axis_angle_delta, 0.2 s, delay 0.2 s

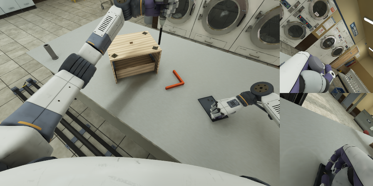R 405 -376 7, -5 16 -99, -30 94 17, 2, tips 18 34 107, 18 60 108, 6 43 74, -10 40 66, -21 39 60. L 637 -99 433, -60 -80 1, -80 60 -7, 0, tips 35 -65 102, 20 -39 67, 5 -38 67, -9 -33 63, -22 -31 60. Base. Camera 123 6 582, 58 5 -81, 9 -100 0

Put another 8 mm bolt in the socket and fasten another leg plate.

right position: -0.1 0.0 -0.6; rotation: 0.91 0.40 -0.10 0.1; gripper: 0.2; thumb: 0.0 0.1 0.0; index: 0.0 -0.1 0.0; middle: 0.0 0.0 0.0; ring: 0.0 0.0 -0.1; little: 0.1 0.0 -0.1
left position: 0.0 0.0 0.1; rotation: 0.75 -0.66 -0.08 0.3; thumb: -0.2 -0.3 -0.2; index: 0.0 -0.7 -1.0; middle: 0.1 -0.8 -1.0; ring: -0.1 -1.1 -0.9; little: -0.1 -1.0 -1.2
base: 0.0 0.0 0.0
